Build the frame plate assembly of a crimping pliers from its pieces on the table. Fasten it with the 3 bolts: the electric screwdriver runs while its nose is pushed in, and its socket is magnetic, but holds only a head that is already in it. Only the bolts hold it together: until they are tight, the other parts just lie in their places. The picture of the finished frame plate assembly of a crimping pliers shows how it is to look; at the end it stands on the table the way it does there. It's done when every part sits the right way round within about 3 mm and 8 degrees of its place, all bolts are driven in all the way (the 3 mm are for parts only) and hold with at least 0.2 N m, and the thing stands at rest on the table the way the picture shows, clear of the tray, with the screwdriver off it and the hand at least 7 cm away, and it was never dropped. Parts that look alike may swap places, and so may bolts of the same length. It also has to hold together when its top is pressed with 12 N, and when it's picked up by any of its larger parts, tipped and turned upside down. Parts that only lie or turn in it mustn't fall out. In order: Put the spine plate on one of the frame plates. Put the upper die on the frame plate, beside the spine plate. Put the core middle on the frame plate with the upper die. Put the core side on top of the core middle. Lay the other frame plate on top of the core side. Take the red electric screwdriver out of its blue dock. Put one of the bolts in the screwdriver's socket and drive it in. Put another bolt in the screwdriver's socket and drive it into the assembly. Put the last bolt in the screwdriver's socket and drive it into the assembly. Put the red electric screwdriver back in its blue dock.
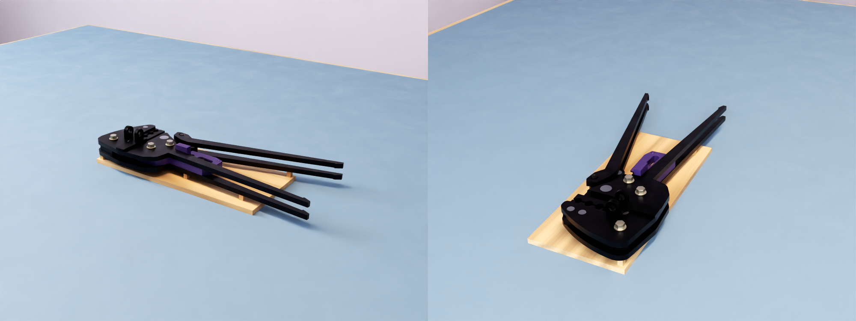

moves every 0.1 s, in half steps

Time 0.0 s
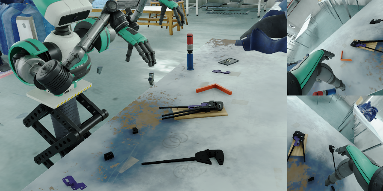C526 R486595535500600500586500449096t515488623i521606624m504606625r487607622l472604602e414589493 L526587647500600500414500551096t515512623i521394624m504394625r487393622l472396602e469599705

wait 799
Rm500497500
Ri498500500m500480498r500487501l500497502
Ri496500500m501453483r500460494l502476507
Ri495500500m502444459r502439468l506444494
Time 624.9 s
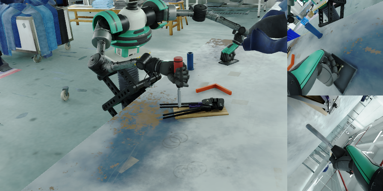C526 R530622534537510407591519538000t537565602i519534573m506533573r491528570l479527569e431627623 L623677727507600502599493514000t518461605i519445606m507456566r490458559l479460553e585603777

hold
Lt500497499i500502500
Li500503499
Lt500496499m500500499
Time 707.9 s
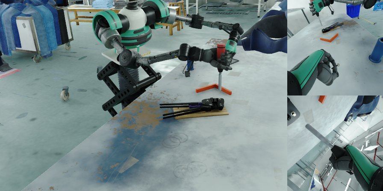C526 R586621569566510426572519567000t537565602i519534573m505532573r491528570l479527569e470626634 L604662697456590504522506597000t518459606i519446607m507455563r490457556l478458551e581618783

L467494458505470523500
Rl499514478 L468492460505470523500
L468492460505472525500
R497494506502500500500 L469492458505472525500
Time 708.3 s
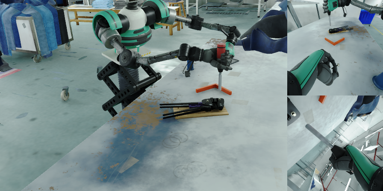C526 R586621569566510426572519567000t537565602i519534573m505532573r491528570l479527569e470626634 L597661688441580497500503600000t518459606i519446607m507455563r490457556l478458551e580621782

R494488519504500498500e484510496 L471492458505474527500
R489480539511500495500 L472494461505474527500
R487472563515498492500 L472496463505474527500e498506498
R486466583519498490500l498513478 L474496465503474527500
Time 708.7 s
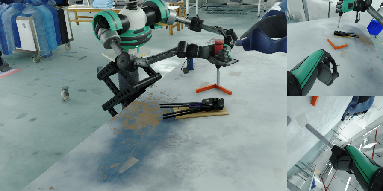C526 R584618576567512427572512568000t537565602i519534573m505532573r491528570l480527569e466631634 L590660679427568487480497598000t518459606i519446607m507455563r490457556l478458551e580623781

R483464597521498488500 L474494467503476529500
R480464602524498487500r499512481 L473496469505476529500
R478464602524498487500l498513479 L473496469505476529500
R480466602524498487500 L475496469503478530500
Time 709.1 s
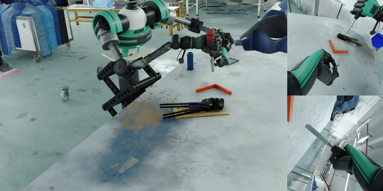C526 R580611597569517430572494570000t537565602i519534573m505532573r491528570l479527569e461641639 L584658671418552475465488593000t518459606i519446607m507455563r490457556l478458551e579625781

R483468597524498487500 L479498469503478530500
R486472591523498489500e495530528 L483502474503480527500
R487476579519498490500e490520517 L484504478503484523500
R488484567515498492500e489514511 L486504482502486520500
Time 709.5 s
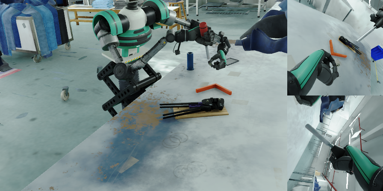C526 R577606617572521434569477568000t537565602i519534573m505532573r491528570l479527569e459647645 L580658665414536464455478587000t518459606i519446607m507455563r490457556l478458551e578627780

R490488553513498493500 L489502487502490516500
R492492537511500495500 L495502491501492512500
R496494520 L498500496
L498500500500498502500
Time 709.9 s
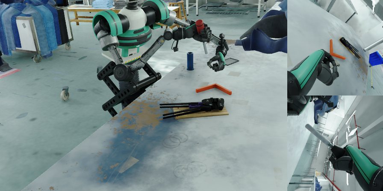C526 R575604625573522435568469566000t537565602i519534573m505532573r491528570l479527569e459650648 L579658662413528460453473584000t518459606i519446607m507455563r490457556l478458551e577629780

R500498502
Ri502511480 L500500500
hold
hold
hold
Rl499514479
Rr499512480
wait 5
Lt503484490
Li504517486
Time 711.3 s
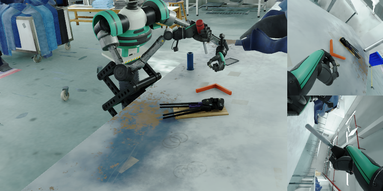C526 R575604625573522435568469567000t537565602i519534573m505532573r492528570l479527569e459650648 L579658662413528459452473584000t518459606i519446607m507455563r490457556l478458551e577629780

Rl498513479
R502502504500496500500 L498498500502506502500
R507512511498492498500 L500500500505514507500
R512528521497486494500r498512480 L500500498507520511500
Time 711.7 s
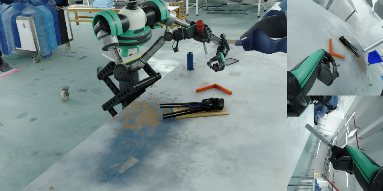C526 R576605626575520437566469569000t537565602i519534573m505532573r492528570l479527569e458650648 L579658662410526464457471585000t518459606i519446607m507455563r490457556l478458551e577629777

R516542532495480491500 L500500500507524513500
R520548537495476489500 L500498500505520511500
R522546535495476489500
R519540528495480491500
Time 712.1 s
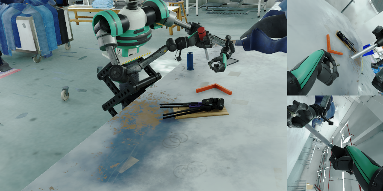C526 R581615634585512449552468579000t537565602i519534573m505532573r491528570l479527569e452649643 L579658663405520477471465589000t518459606i519446607m507455563r490457556l478458551e577630770

R513532524495484493500
R508524517498490496500
R505518513
R503512508500498500500
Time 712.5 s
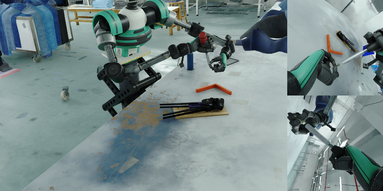C526 R583621638589507455544467583000t537565602i519534573m505532573r491528570l479527569e449645638 L579658663405521477470465589000t518459606i519446607m507455563r490457556l478458551e577630770

R502504504r499512481
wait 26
Rt497506497
hold
hold
hold
hold
hold
hold
hold
Rt497507496
hold
hold
hold
hold
hold
hold
hold
hold
hold
hold
Lt503484491
Rt497507495i503511480r498512481
Li504518485
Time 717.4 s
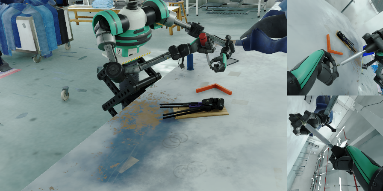C526 R584622638589507456544468584000t537566601i520534573m505532573r491528570l479527569e449645638 L579658663405521476470465589000t518459606i519446608m507455563r490457556l478458551e577630770

hold
hold
hold
hold
Rt497506497
Rr499512481
hold
hold
hold
hold
hold
hold
hold
Ri502511480
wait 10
Rt496506497
hold
hold
hold
hold
hold
Rt497506496
hold
hold
hold
L498496500498498498500
L496492500496494496500e502492514
L494490499
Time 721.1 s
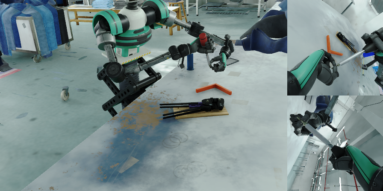C526 R584622638589507456544468584000t537565601i519534573m505532573r491528570l479527569e449644638 L579657662406522474467467589000t518459606i519446608m507455563r490457556l478458551e578629771

L494490497498496498500
hold
hold
R500498500500500502500
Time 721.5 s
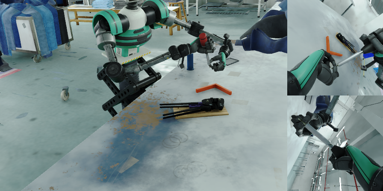C526 R584622638589507456544468584000t537565601i519534573m505532573r491528570l479527569e449644638 L578656662406522473466467588000t518459606i519446608m507455563r490457556l478458551e578629772

hold
hold
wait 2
Rt498505497 Lt501491495i502511492
Lt500499500i500501500
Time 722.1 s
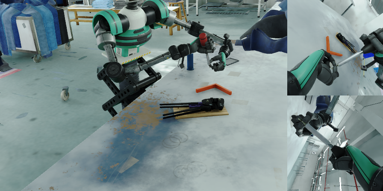C526 R584622638589507456544468584000t537565601i519534573m505532573r491528570l479527569e449645638 L578657662406523473466467588000t518459606i519446608m507455563r490457556l478458551e578629772

Lt500501500i500499500
Lt500502500i499498500
Lt500503500i500498500
Lt500503500i500497500
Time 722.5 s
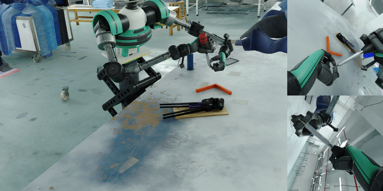C526 R584622638589507456544468584000t537565601i519534573m505532573r491528570l479527569e449644638 L578657662406523473466467588000t518461606i519444608m507455563r490457556l478458551e578629772

Lt500506500i499495500m500501504r500501502l500501501
Lm500502507r500502506l501502505
Li499497500m500502507r500501505l500501504
Lm500500506r500501503l501501503
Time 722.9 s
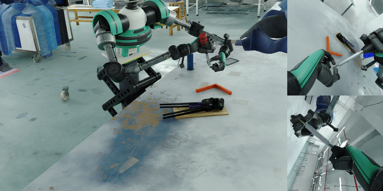C526 R584622638589507456544468584000t537565601i519534573m505532573r491528570l479527569e449644638 L578657662406522473466467588004t518467606i518439608m507457569r490459561l478460555e578629772

Ri503511480 Lm500499505r500500502l500500502
Rt497505498 Lm500500502
R498494498 Lm500500502r500500502l500500502
R495484493 Lr500500502
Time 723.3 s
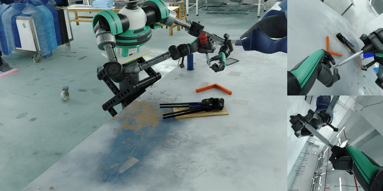C526 R584622638589507456544468584000t537565602i520534573m505532573r491528570l479527569e449644638 L578657662406522473466467588004t518467606i518438608m507457573r490459563l478460557e578629772

R493474487 Lr500500502l500500502
R490466483 Lr500501503l501501502
R490464483
R492466485t497506496
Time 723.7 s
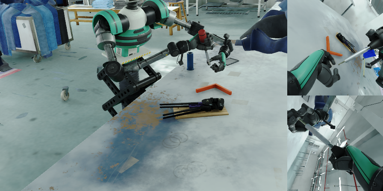C526 R582615635589507456544468584000t537565602i520534573m505532573r491528570l479527569e448642636 L578657662406522473466467588005t518467606i518438608m507457574r490460566l479461559e578629772

R495476489
R496488496
hold
hold
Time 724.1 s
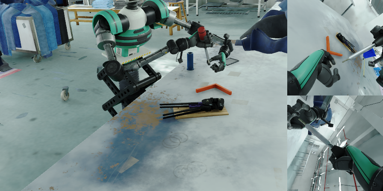C526 R581613634589507456544468584000t537565602i520534573m505532573r491528570l479527569e448641635 L578657662406522473466467588005t518467606i518438608m507457574r490460566l479461559e578629772

hold
hold
Ri502511480
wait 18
Rt496506497
hold
hold
hold
hold
hold
Rt497506497
hold
hold
hold
hold
hold
hold
Rt497506496
hold
hold
hold
hold
hold
hold
Rm499510483
hold
hold
hold
R499496494500500502500m500510483 L500494500
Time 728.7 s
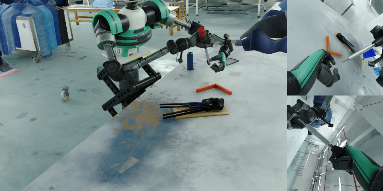C526 R581613634589507456544468584000t537565602i519534573m505532573r491528570l479527569e448641635 L578657662406522473466467588005t518467606i518438608m507457574r490460566l479461559e578629772

R500494480498502504500 L500482502
R502492462493506507500 L509474509
R503492442489510511500t498506497 L529478527
R501496424486512515500 L545488545
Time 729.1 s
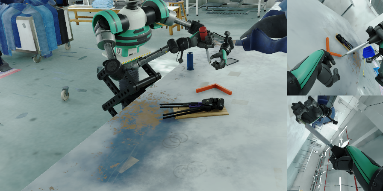C526 R582612626587508452549474584000t537565602i519534573m505532573r491528570l479527569e449638633 L581653664407523473466467588005t518467606i518438608m507457574r490460566l479461559e578627774

R498498411484514516500 L554500555
R495500407484516516500 L552510552
R491500406486516515500 L545514545
R487502406486516515500 L536514536
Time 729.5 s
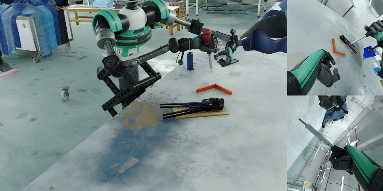C526 R581612606580511442559489580000t537565602i519534573m505532573r491528570l479527569e449631628 L592654675407523472466467588005t518467606i518438608m507457574r490460566l479461559e578626777

R483502405486516515500 L527512527e504496500
R478502407486516513500t497507496 L518510520
R474500408488516513500 L509504511
R470500410488516513500
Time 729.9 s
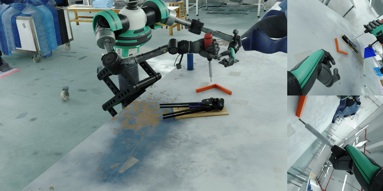C526 R577613586572511432568503573000t537565602i519534573m505532573r491528570l479527569e449626625 L596657679407522472466467588005t518467606i518438608m507457574r490460566l479461559e579626777

R466502414488516513500i503511480
R463508417491516511500
R463512421493514509500r498512482
R470522432493512509500
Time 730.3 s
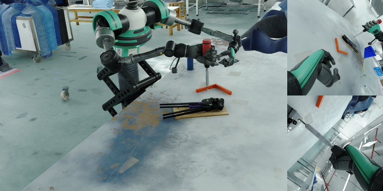C526 R569615567564510423575514564000t537565602i520534573m505532573r491528570l479527569e447623623 L596657679406522473466467588005t518467606i518438608m507457574r490460566l479461559e579626777

R479532455495510507500
R489540477498506504500
R495538489
R500528498m500510483
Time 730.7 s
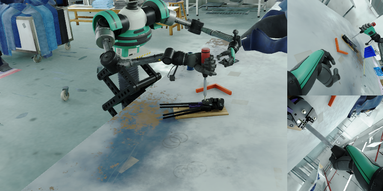C526 R566623560560510420578518560000t537565602i520534573m505532573r491528570l479527569e447625624 L596657679406522473466467588005t518467606i518438608m507457574r490460566l479461559e579626777

R500512500
hold
hold
Rt496507495
hold
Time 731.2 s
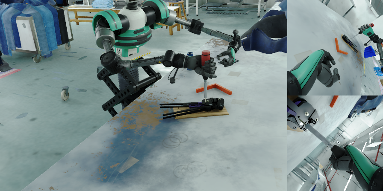C526 R566625560560510420578518560000t537565602i520534573m505532573r491528570l479527569e447626624 L596657679406522473466467588005t518467606i518438608m507457574r490460566l479461559e579626777

Ri502511480
Rr499512481
hold
Rt497506497
hold
hold
Rt497506497
hold
hold
hold
Rt497506496
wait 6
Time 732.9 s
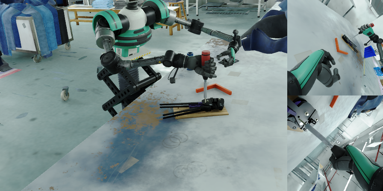C526 R566625560560510420578518560000t537565601i519534573m505532573r491528570l479527569e447625624 L596657679406522473466467588005t518467606i518438608m507457574r490460566l479461559e579626777

Rt497505497
hold
hold
hold
hold
Ri503511480
hold
hold
hold
hold
Rt497505498
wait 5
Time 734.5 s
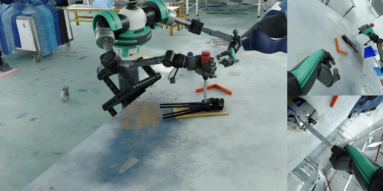C526 R566625560560510420578518560000t537565602i520534573m505532573r491528570l479527569e447625624 L596657679406522473466467588005t518467606i518438608m507457574r490460566l479461559e579626777

hold
Ri502511480
Rt497506496
hold
hold
hold
hold
hold
hold
hold
hold
hold
hold
hold
Rm500510484
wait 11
R500498502502500500500
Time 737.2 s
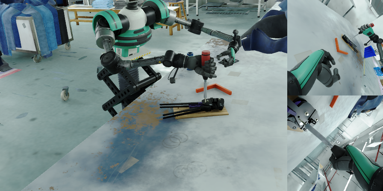C526 R566625560560510420578518560000t537565601i519534573m506532573r491528570l479527569e447625624 L596657679406522473466467588005t518467606i518438608m507457574r490460566l479461559e579626777

R500500502
R498504500
R498506500502502500500
R500508502
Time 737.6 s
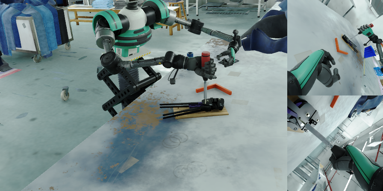C526 R566627560559510420578517560000t537565601i519534573m506532573r491528570l479527569e447626625 L596657679406522473466467588005t518467606i518438608m507457574r490460566l479461559e579626777

R500506504502500500500
R500508502
R500498500
R500496500
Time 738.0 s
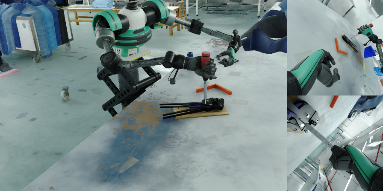C526 R566627560559510420578517560000t537565601i519534573m506532573r491528570l479527569e447626625 L596657679406522473466467588005t518467606i518438608m507457574r490460566l479461559e579626777

Rt498506497
hold
hold
Ri503511480
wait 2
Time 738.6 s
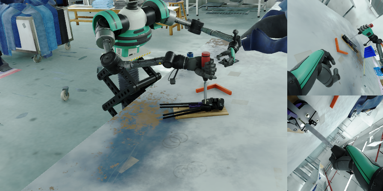C526 R566627560559510420578517560000t537565602i520534573m506532573r491528570l479527569e447626625 L596657679406522473466467588005t518467606i518438608m507457574r490460566l479461559e579626777

R500496502
hold
R502496500
hold
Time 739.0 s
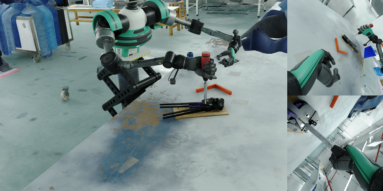C526 R566627560559510420578517560000t537565602i520534573m506532573r491528570l479527569e447626625 L596657679406522473466467588005t518467606i518438608m507457574r490460566l479461559e579626777

R502496502
R500498504t497506496m500510483
R498498504
R496498504
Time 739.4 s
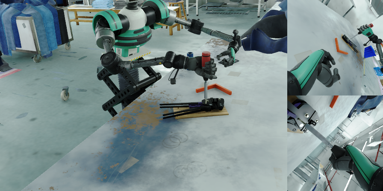C526 R566627561559510420578517560000t537565601i520534573m506532573r491528570l479527569e447626625 L596657679406522473466467588005t518467606i518438608m507457574r490460566l479461559e579626777

R496500502
R496500498
R496498496l499514479
hold
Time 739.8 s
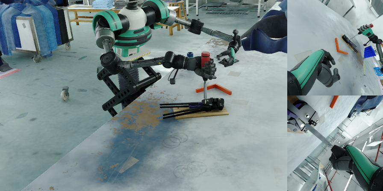C526 R566627560559510420578517560000t537565601i520534573m506532573r491528570l479527569e447626625 L596656679406522473466467588005t518467606i518438608m507457574r490460566l479461559e579626777

R500498498500500500500t496506497i502511480
hold
R502494502
R500494504l498513479
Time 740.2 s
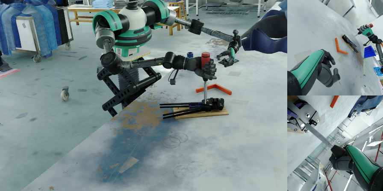C526 R566627560559510420578517560000t537565602i519534573m506532573r491528570l480528569e447626625 L596657679406522473466467588005t518467606i518438608m507457574r490460566l479461559e579626777

hold
hold
Rt497506497
hold
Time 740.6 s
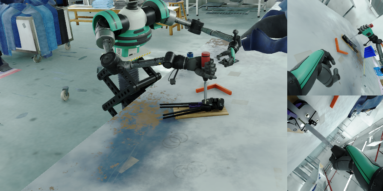C526 R566627560559510420578517560000t537565602i519534573m506532573r491528570l479527569e447626625 L596657679406522473466467588005t518467606i518438608m507457574r490460566l479461559e579626777

Re513520514
R500498500
R502506502
R500506500
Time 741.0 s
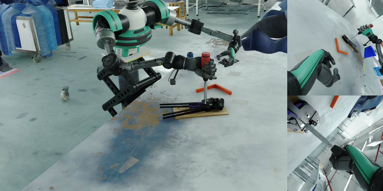C526 R566627560559510420578517560000t537565602i519534573m506532573r491528570l479527569e449629627 L596657679406522473466467588005t518467606i518438608m507457574r490460566l479461559e579626777

R500508502
R500508502
R500508502
R500510500
